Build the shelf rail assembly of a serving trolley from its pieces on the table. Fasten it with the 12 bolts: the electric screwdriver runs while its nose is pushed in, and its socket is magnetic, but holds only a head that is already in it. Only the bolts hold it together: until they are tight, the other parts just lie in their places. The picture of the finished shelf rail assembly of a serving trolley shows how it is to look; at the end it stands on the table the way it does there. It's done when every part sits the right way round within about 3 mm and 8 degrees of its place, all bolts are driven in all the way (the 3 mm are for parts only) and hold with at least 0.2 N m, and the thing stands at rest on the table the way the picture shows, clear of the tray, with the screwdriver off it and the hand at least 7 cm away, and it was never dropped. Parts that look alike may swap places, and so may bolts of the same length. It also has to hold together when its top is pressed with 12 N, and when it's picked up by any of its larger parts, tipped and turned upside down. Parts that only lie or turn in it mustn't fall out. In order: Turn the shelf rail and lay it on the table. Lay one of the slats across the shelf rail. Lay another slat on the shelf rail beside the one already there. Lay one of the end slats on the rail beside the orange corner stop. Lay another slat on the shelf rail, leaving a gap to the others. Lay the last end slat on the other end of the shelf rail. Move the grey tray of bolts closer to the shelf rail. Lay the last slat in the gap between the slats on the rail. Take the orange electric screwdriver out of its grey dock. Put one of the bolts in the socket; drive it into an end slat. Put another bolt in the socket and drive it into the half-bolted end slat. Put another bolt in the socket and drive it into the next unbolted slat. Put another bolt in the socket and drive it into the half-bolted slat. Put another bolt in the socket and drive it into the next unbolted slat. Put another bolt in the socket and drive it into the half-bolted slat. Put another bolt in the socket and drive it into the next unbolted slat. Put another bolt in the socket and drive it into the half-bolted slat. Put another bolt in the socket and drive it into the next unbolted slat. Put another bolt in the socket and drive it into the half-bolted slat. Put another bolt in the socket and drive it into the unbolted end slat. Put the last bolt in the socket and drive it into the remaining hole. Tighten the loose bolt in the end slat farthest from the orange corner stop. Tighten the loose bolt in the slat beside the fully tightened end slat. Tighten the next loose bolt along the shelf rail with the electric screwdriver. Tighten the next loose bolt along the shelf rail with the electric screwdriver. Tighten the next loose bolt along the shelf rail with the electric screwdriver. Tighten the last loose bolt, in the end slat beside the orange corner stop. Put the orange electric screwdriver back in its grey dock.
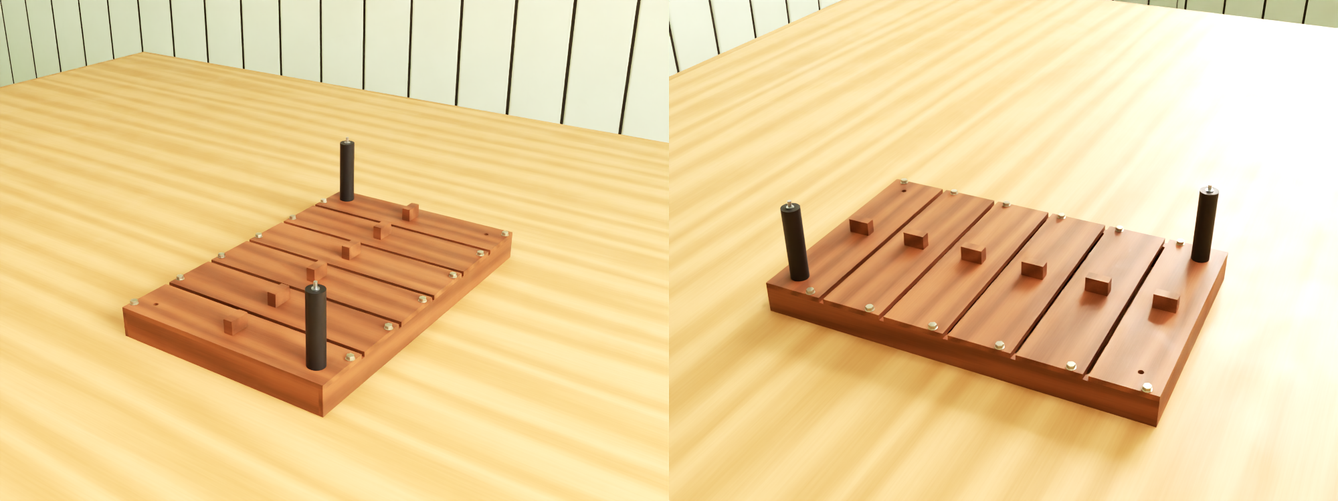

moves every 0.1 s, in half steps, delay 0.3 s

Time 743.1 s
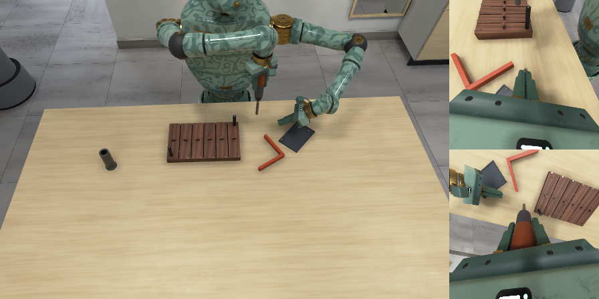C555 R532727481500600498414499449034e460686493 L555781485418556508518514597001e633723538

L449478497514496536500
L448484501510498523500
L452490502506498513500
L458494503
L468496505
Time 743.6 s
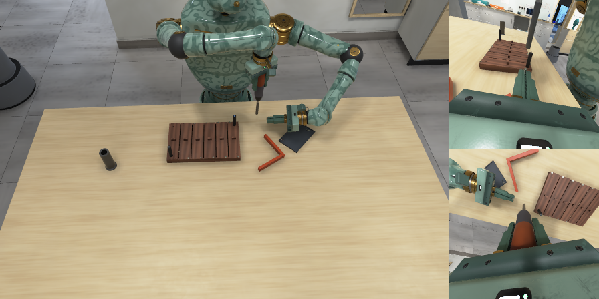C555 R532727481500600498414499449034e460685493 L541773483401514507508502600001e629731531

L477496504
L485496500
hold
hold
hold
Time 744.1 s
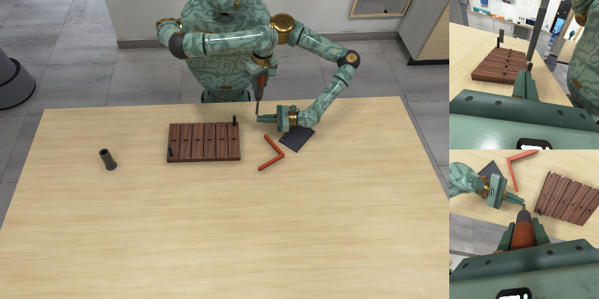C555 R532727481500600498414499449034e460686493 L531772483401508507507499600001e627734527

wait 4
L499498502500500500509
L499496502
L500494500
L502490501
L502486501
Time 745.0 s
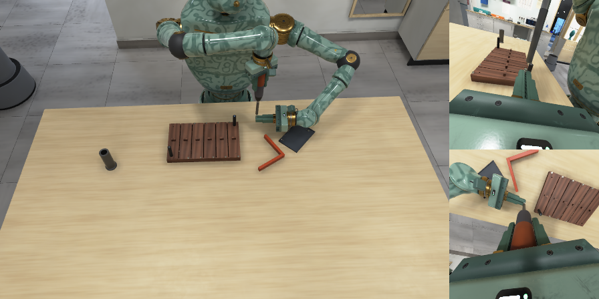C555 R532727481500600498414499449034e460686493 L530771483401508507507499600002e627734527

L499484502500500500509
L499482502
L499484504
L499488504
L499486502
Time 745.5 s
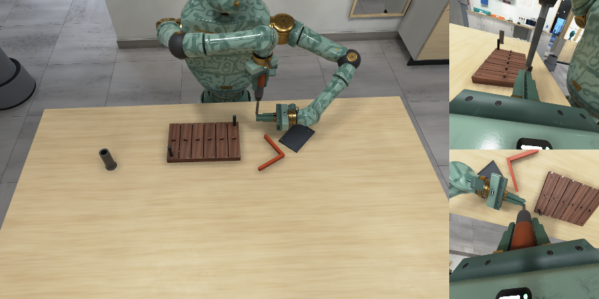C555 R532727481500600498414499449034e460686493 L530769483401508507507499600002e627733527

L499484502
L499486502
L499488502
hold
hold
